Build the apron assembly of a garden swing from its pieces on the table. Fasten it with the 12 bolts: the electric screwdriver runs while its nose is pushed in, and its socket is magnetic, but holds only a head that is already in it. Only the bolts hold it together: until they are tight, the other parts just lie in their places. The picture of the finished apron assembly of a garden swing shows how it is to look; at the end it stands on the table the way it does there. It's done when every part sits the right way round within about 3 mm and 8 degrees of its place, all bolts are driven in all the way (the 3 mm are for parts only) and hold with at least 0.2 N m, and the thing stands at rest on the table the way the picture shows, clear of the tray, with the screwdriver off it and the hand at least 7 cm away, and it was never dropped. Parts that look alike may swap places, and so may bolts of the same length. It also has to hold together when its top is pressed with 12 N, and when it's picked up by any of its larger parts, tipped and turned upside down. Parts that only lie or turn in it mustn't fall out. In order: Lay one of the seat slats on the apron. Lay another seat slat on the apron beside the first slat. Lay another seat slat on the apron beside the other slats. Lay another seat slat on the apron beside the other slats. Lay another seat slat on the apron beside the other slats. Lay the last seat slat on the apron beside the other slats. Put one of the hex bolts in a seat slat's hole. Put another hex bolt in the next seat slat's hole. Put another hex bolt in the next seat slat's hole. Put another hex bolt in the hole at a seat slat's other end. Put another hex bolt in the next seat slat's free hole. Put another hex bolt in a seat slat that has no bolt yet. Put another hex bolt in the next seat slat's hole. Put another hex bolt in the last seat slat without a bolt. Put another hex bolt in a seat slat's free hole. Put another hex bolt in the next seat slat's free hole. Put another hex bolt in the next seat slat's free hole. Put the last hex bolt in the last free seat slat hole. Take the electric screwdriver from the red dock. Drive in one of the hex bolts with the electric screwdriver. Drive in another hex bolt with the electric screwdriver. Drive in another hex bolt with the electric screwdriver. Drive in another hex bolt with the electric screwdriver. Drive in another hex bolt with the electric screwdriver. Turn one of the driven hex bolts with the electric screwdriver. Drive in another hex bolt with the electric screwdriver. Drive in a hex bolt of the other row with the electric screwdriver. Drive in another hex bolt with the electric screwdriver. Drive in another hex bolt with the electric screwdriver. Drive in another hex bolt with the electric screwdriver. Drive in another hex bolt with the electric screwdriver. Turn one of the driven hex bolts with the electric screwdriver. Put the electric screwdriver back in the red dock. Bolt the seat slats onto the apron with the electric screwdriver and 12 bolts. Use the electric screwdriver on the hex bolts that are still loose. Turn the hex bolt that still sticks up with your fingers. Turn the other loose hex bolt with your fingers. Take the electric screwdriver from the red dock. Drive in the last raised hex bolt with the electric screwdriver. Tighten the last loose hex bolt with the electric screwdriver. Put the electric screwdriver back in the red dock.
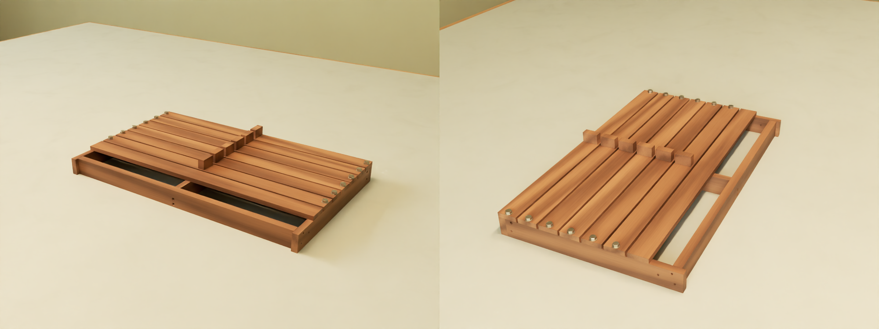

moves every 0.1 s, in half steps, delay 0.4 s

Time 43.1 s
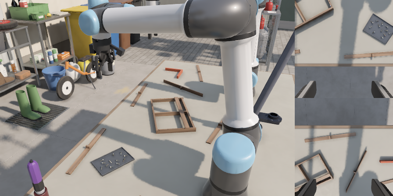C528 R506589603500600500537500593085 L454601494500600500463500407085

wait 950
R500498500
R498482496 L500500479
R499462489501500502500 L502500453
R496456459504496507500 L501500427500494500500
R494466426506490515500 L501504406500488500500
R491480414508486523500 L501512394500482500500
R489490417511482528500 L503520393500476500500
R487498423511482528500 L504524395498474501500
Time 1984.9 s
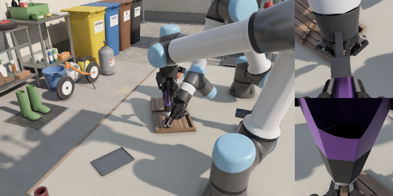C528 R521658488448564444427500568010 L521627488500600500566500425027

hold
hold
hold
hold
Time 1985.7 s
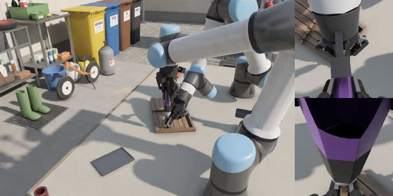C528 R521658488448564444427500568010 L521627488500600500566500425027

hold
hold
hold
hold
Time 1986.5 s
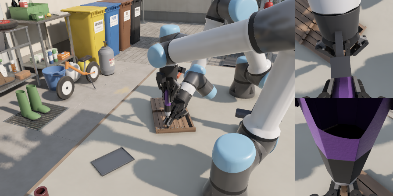C528 R521658488448564444427500568010 L521627488500600500566500425027

hold
hold
hold
hold
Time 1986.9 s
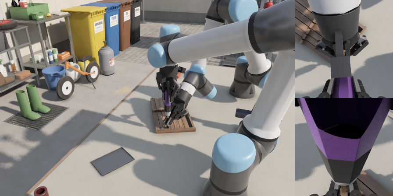C528 R521658488448564444427500568010 L521627488500600500566500425027

hold
hold
hold
hold
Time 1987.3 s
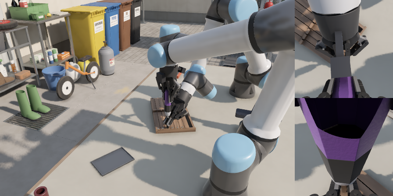C528 R521658488448564444427500568010 L521627488500600500566500425027

hold
hold
hold
hold
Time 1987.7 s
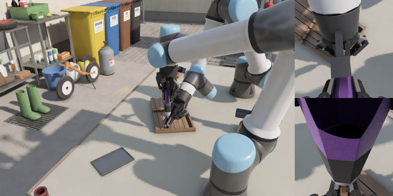C528 R521658488448564444427500568010 L521627488500600500566500425027

hold
hold
hold
hold
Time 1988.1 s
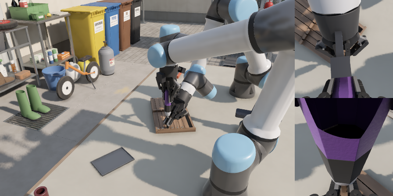C528 R521658488448564444427500568010 L521627488500600500566500425027

hold
hold
hold
hold
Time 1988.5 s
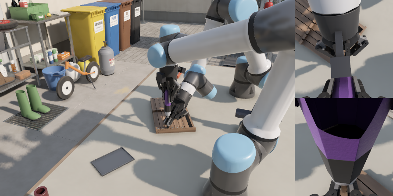C528 R521658488448564444427500568010 L521627488500600500566500425027

hold
hold
hold
hold
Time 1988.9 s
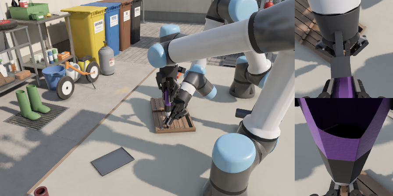C528 R521658488448564444427500568010 L521627488500600500566500425027

hold
hold
hold
hold
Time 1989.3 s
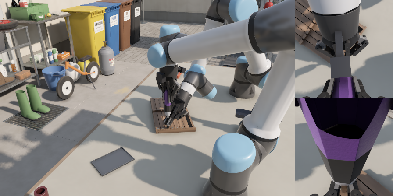C528 R521658488448564444427500568010 L521627488500600501566500425027

hold
hold
R502500499501492502500
R502500499501482502500
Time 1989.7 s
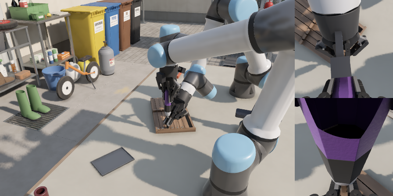C528 R521658488448564444427500568010 L521627488500600500566500425027

R502500499500478500500
R502500499500478500500
R502500499500484500500
hold
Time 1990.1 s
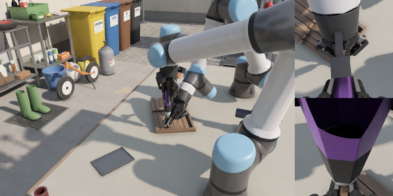C528 R521658488450564442424500565010 L521627488500600501566500425027

hold
hold
hold
hold
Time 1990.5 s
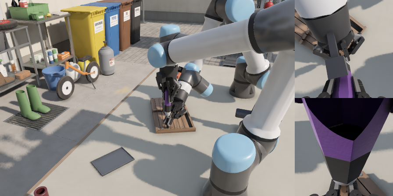C528 R521658488459564435416500554010 L521627488500600500566500425027

hold
hold
hold
hold
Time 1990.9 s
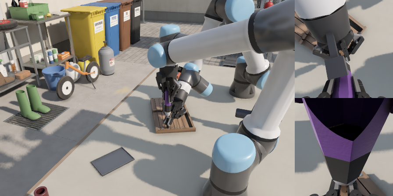C528 R521658488459564435416500554010 L521627488500600500566500425027

hold
hold
R500500500500498500500
R500500500500490500500
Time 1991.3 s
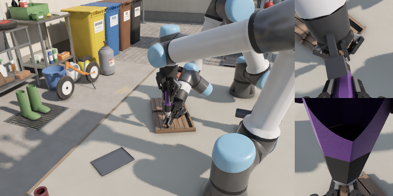C528 R521658488459564435416500554010 L521627488500600500566500425027

R502500499501482502500
R502500499501478502500
R502500499501478502500
R502500499501486502500
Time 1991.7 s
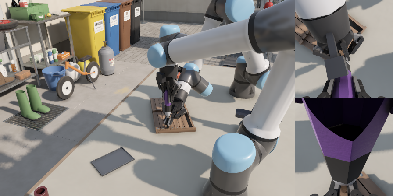C528 R521658488460564435415500553010 L521627488500600500566500425027

hold
hold
hold
hold
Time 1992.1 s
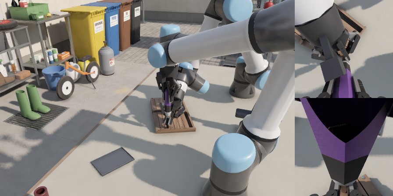C528 R521658488470564429408500539010 L521627488500600501566500425027

hold
hold
hold
hold
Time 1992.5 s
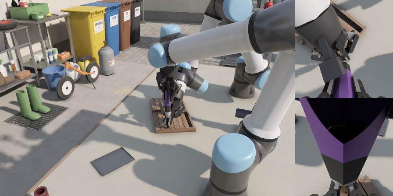C528 R521658488471564429408500539010 L521627488500600501566500425027

hold
R500500500501494502500
R502500499501486502500
R503500501501480502500
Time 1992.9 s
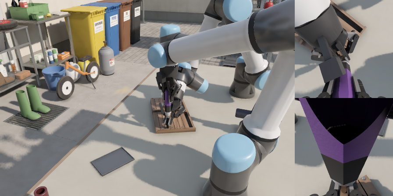C528 R521658488471564429408500539010 L521627488500600501566500425027

R503500501501476502500
R502500499500482500500
hold
R502500499501498502500
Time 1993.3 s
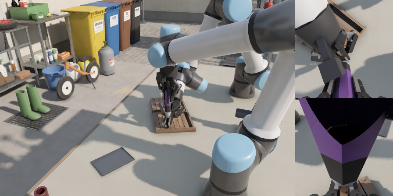C528 R521658488476564427405500532010 L521627488500600501566500425027

hold
hold
hold
hold
